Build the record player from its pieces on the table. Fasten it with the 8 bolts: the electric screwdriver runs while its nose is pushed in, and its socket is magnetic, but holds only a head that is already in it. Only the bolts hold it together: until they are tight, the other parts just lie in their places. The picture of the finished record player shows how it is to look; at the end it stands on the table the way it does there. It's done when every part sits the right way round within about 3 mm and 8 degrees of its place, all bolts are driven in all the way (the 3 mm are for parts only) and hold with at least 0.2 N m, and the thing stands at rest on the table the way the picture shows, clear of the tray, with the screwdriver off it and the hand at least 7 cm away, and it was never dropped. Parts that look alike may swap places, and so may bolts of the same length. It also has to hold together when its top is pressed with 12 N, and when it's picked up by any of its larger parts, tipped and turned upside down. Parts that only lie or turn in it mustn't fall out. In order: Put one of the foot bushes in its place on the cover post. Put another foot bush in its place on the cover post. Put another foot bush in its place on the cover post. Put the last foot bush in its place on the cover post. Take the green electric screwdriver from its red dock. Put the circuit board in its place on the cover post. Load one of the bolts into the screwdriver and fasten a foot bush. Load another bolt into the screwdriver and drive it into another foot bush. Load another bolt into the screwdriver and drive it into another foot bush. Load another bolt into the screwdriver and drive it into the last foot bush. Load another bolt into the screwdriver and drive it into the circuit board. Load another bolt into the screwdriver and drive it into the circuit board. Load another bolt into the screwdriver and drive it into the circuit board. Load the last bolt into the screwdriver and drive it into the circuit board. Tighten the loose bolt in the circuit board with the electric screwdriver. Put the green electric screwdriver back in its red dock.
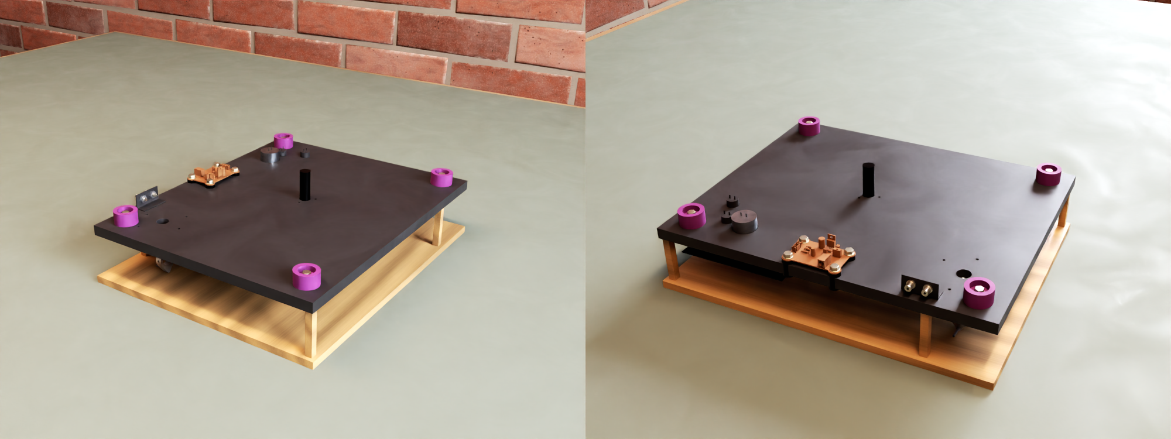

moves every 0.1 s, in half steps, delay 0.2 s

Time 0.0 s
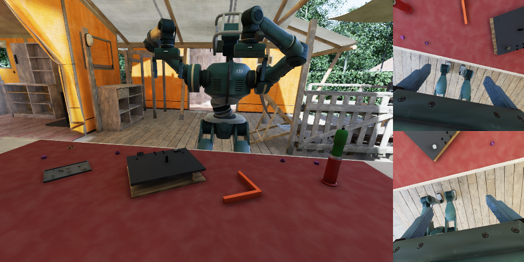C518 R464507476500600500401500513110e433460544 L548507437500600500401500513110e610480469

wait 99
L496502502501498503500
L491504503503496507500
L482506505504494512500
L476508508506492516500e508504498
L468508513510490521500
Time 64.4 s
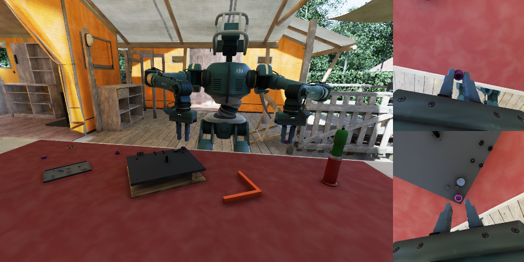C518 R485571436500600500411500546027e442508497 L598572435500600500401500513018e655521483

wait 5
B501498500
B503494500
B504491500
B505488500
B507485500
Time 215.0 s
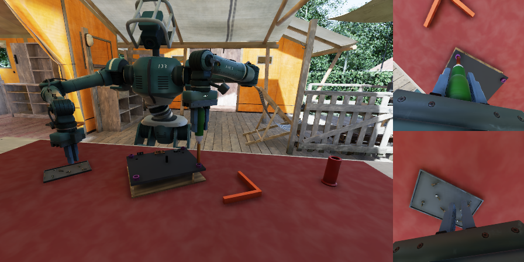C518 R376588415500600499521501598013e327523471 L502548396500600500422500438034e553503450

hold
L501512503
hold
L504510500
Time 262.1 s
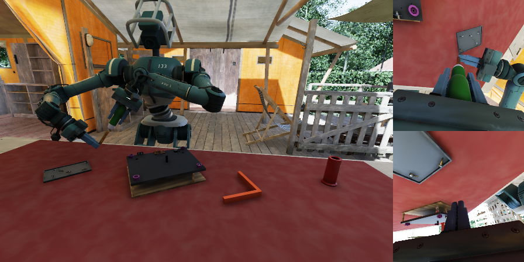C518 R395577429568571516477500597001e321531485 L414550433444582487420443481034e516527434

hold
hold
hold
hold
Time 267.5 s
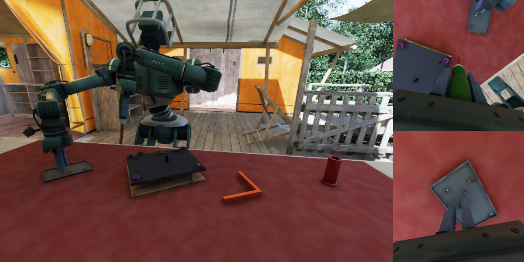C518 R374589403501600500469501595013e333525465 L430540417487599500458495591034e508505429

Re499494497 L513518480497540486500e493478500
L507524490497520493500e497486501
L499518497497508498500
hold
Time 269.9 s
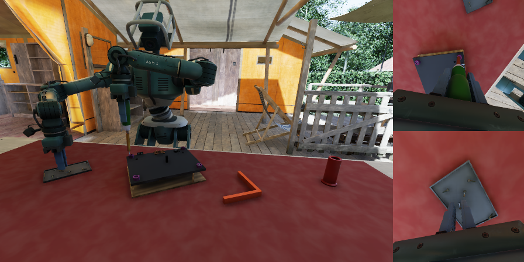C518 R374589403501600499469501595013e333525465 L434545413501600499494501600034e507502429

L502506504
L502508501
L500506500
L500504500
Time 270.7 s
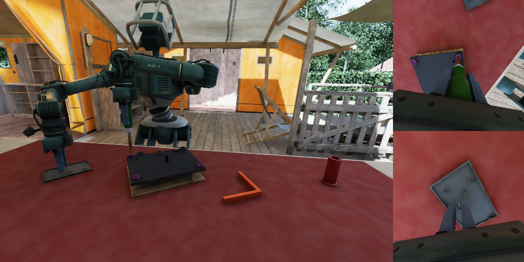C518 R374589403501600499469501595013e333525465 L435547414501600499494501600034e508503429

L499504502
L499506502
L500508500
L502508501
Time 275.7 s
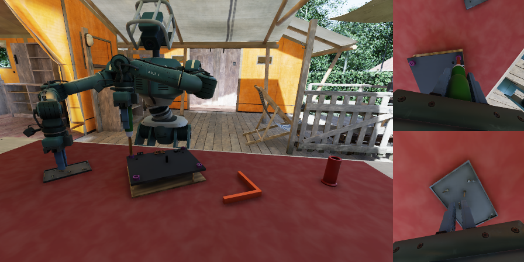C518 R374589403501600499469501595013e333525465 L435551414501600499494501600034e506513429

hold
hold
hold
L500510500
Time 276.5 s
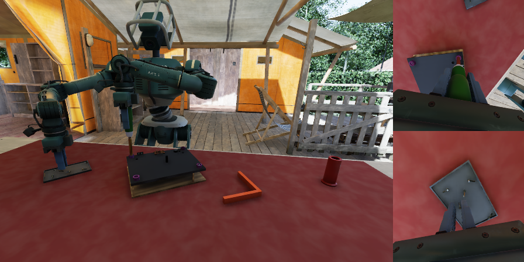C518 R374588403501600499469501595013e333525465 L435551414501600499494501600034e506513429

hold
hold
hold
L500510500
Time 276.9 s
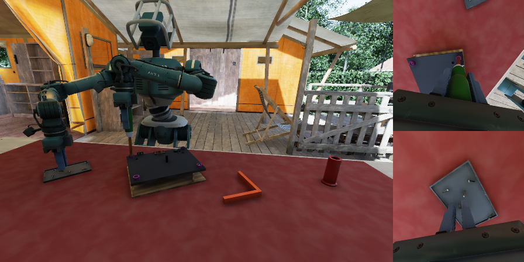C518 R374588403501600499469501595013e333525465 L435551414501600499494501600034e506514429

hold
hold
hold
hold
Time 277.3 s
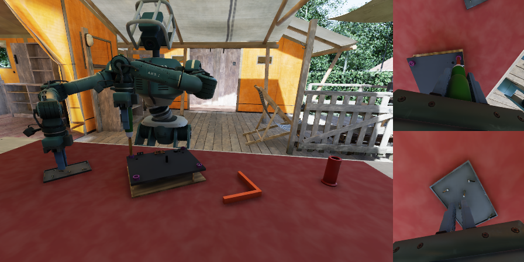C518 R374588403501600499469501595013e333525465 L435551414501600499494501600034e506514429

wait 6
R500504500500500500503
R503508499
R504510500500500500495
R504512500
R503512499
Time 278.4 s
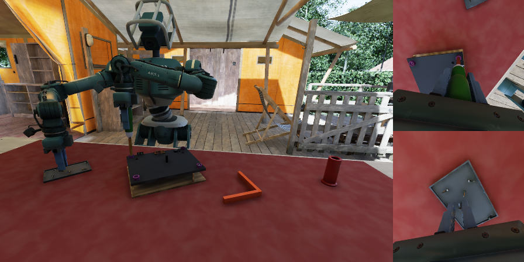C518 R375589403501600499469501595016e333526465 L435551414501600499494501600034e506514429

R502512501
R500512500
R500512500
R500512500
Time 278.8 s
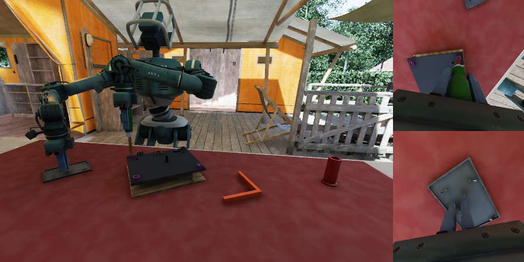C518 R375592403501600499469501595011e334527465 L435551414501600499494501600034e506514429

R500512500
R498510499
R498506499
R500500500
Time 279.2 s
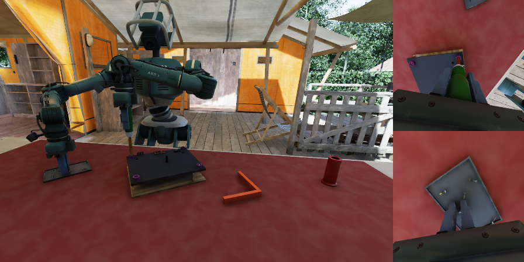C518 R375594403501600499469501595011e334528465 L435551414501600499494501600034e506514429

hold
hold
hold
hold
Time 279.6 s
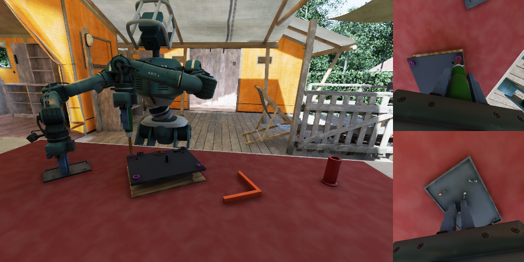C518 R375594403501600499469501595011e334528465 L435551414501600499494501600034e506514429

hold
hold
hold
hold
hold
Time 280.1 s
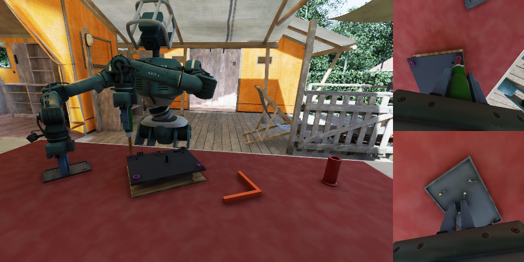C518 R375594403501600499469501595011e334528465 L435551414501600499494501600034e506514429

R498502499500500500489
hold
hold
hold
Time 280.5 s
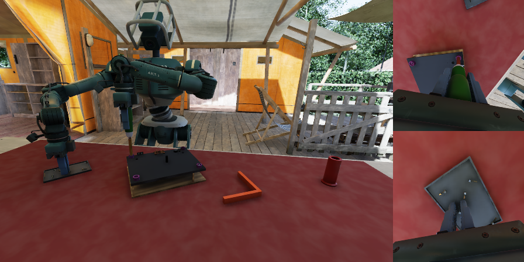C518 R375594403501600499469501595002e334528465 L435551414501600499494501600034e506514429

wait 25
L500508500
L500500500
L502494501e503484499
L500494500
L500496500e503480499
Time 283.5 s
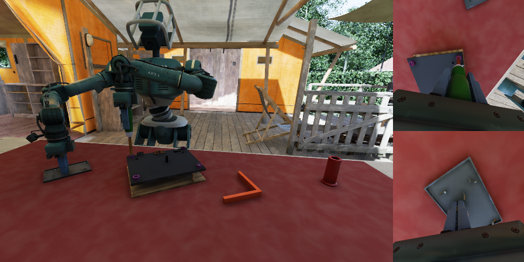C518 R375594403501600499469501595002e334527465 L435550414501600499494501600034e506512429

hold
L500494500
hold
L500492500
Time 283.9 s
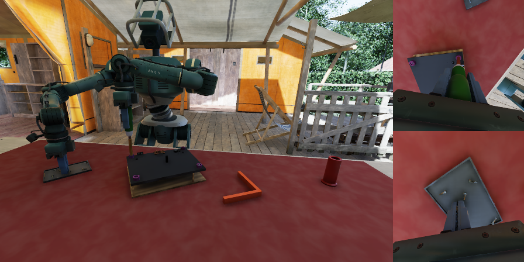C518 R375594403501600499469501595002e334527465 L435550414501600499494501600034e507510429

L500492500
L500492500
hold
hold
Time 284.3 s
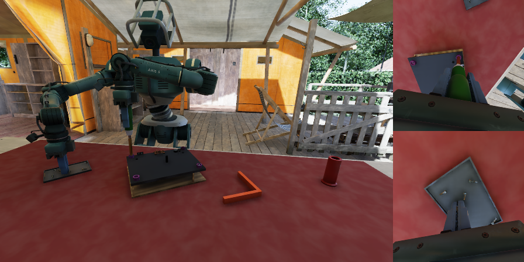C518 R375594403501600499469501595002e334527465 L435549414501600499494501600034e507510429

hold
hold
hold
hold
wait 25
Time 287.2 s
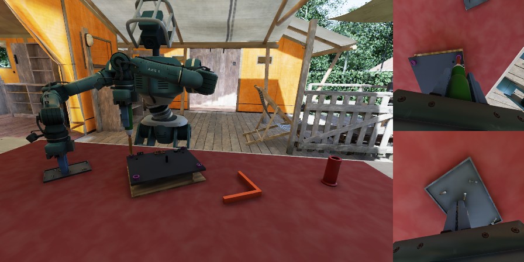C518 R375594403501600499469501595002e334527465 L435549414501600499494501600034e507509429

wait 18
R502496501 L500494500
R503476502501500498500 L499472502500498500500e501468498
R509454508503500492500 L495450504501492503500e503452499
R528448535510504470500e473490523 L491454513502468511500
R552454563515506448500 L485472524505444522500e524498504
R565468580520506436500e456526557 L483492530507432526500
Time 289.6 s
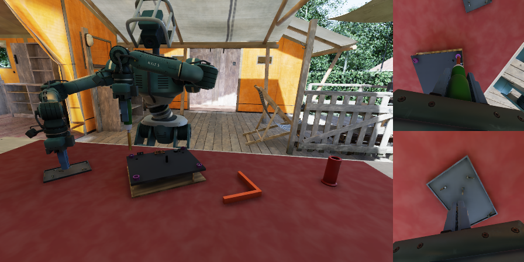C518 R378586406510600502470501595002e332524467 L434541415497600499484500599034e508504429

R567464581520506432500 L482492529506428528500e534512506
R560474580520506436500 L482502529509428527500
R553470565517506444500 L481494526510428528500
R539480547512504460500 L482498529515430529500e526536507
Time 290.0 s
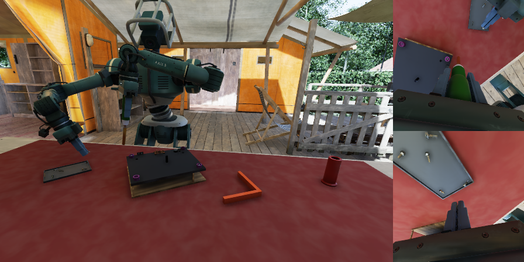C518 R391580422552584513475501597002e323529479 L430541421478598497439489578034e514507430

R525488528507502474500 L482496529519430529500
R510494514504500486500 L483496527524434530500
L483496527525434531500
L483496527527434532500
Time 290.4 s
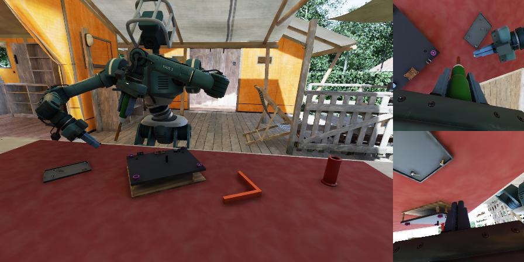C518 R396577429569571516477500597002e321532485 L426540426461592494414466538034e519514432

L480500527525438531500
L471514519523448527500
L465530510519460519500
L470534502510478511500
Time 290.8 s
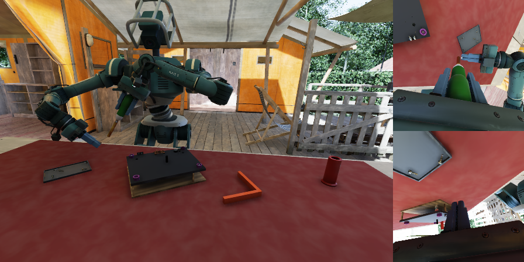C518 R396577429569570517477500597002e321532485 L422541431445583489417444492034e522521434

L481524500502492504500
L492512497
hold
hold
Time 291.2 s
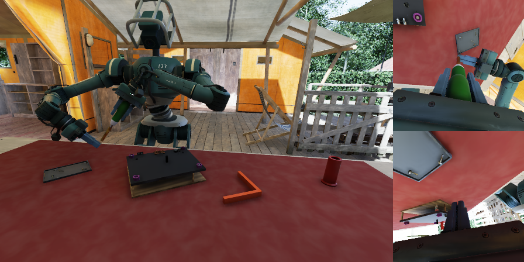C518 R396577429569570517477500597002e321532485 L417546432443581487421441481034e520526434

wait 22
L500500504
L499502509
L497506512
L495506508
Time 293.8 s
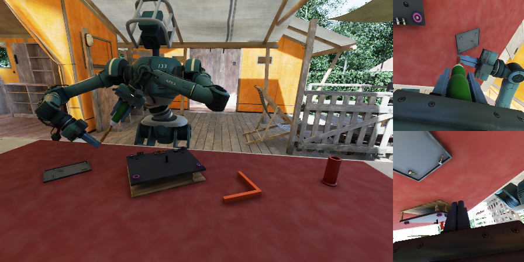C518 R396577429569570517477500597002e321532485 L417547432443581487421441481034e520526434

L495506504
L494508501
L496506500
hold
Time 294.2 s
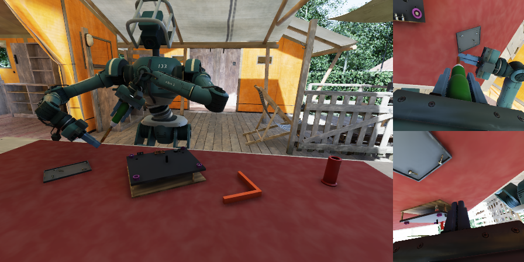C518 R396577429569570517477500597002e321532485 L416548433443581487421441481034e519527434

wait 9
L498502499
hold
hold
hold
hold
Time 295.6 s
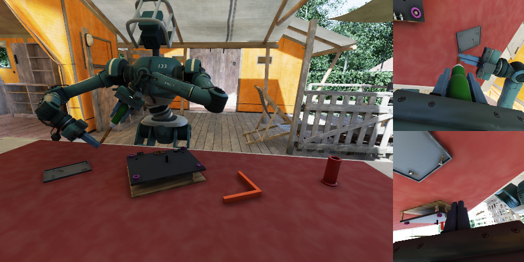C518 R396577429569571517477500597002e321532485 L416549433443581487421441481034e518528434

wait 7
L494508498
L489516498
L489516498
L491514499
hold
L496506500
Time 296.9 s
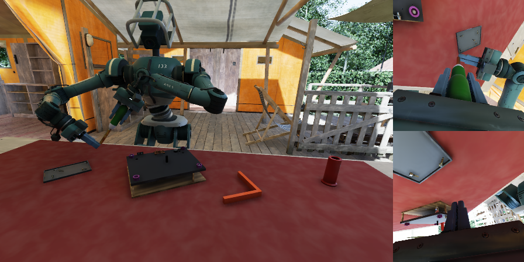C518 R396578429568571516477500597001e321532485 L414551433443581487421441481034e517529435

L502498501
L506492502
hold
hold
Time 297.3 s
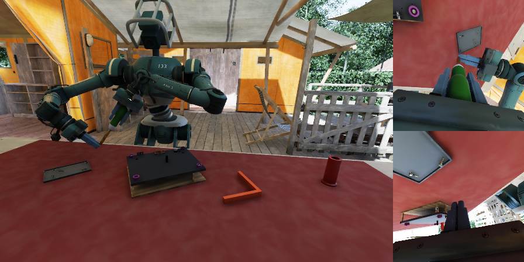C518 R396577429569571517477500597001e321532485 L415551433443581486421441481034e518528435

hold
R500498500
hold
hold
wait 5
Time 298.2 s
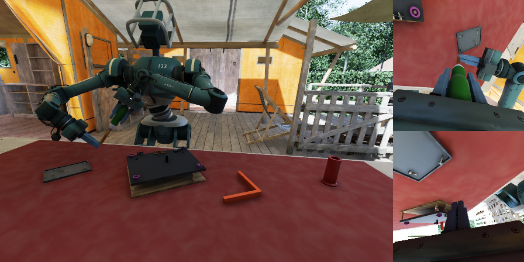C518 R396577429569570517477500597001e321532485 L415550433443581486421441481034e518528435

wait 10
R500500500500502500514
R500500500500502500511
R502500501500500500500
hold
hold
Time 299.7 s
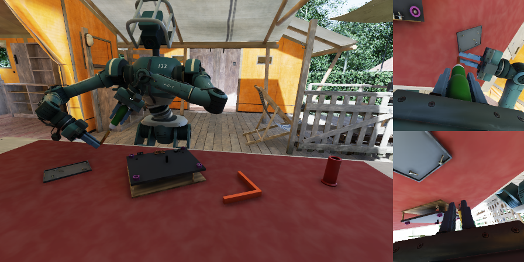C518 R396577429569571516477500597012e321532485 L415550433443581487421441481034e518528435

hold
hold
hold
hold
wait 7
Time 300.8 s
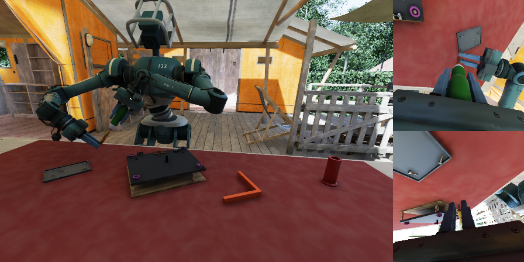C518 R396577429569571516477500597012e321532485 L415550433443581487421441481034e518528435

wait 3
R495496497499498502500 L504494500
R480486490493492503500 L521478504
R465480480485480505500 L542462508502500497500
R465492470470460509500 L571464508504500486500
R471508460458444513500 L590474504505500477500e554456509
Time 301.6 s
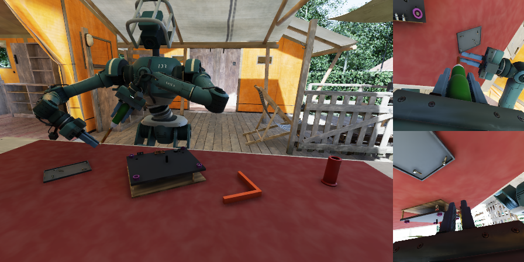C518 R392575427566573517471505595012e321530484 L419546434444582487421442481034e521526435

R473518457453438517500 L605484496506500473500
R472518455453436517500 L610488495507500471500
R472518455453434517500 L612490496508500469500
R471516453456432517500 L611488498508500469500
